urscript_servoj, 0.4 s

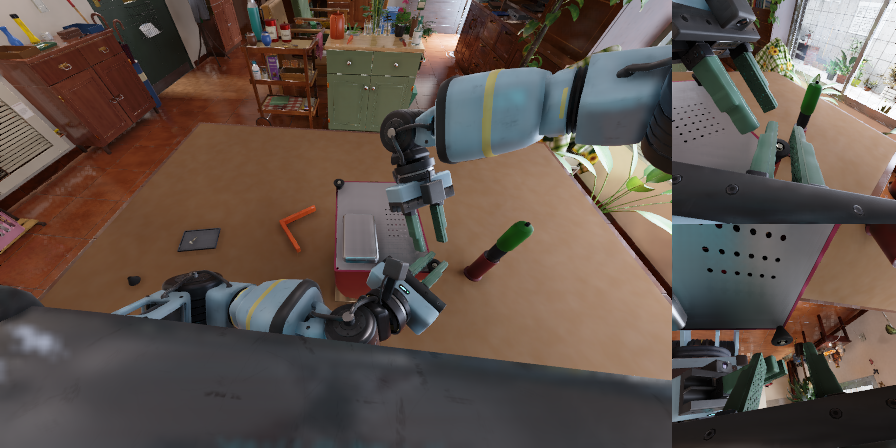R joints 130 11 -129 81 -44 101 23, 413 -148 241, -61 -35 -71, 50 -87 -1, 42. L joints 62 11 -86 124 -25 -66 64, 367 -151 236, 72 -68 -16, -69 -73 1, 15. Torso joints 457. Base. Camera 157 8 605, 60 6 -79, 11 -99 0
servoj([2.2641, 0.1852, -2.2485, 1.4150, -0.7608, 1.7664, 0.4031]) # right
rq_move(157) # right
servoj([1.0739, 0.1853, -1.5032, 2.1659, -0.4309, -1.1480, 1.1173]) # left
rq_move(220) # left
set_torso([0.457])
set_base([0.000, 0.000, 0.0000])

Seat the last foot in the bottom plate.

servoj([1.0741, 0.1878, -1.5002, 2.1882, -0.4242, -1.1666, 1.1062]) # left
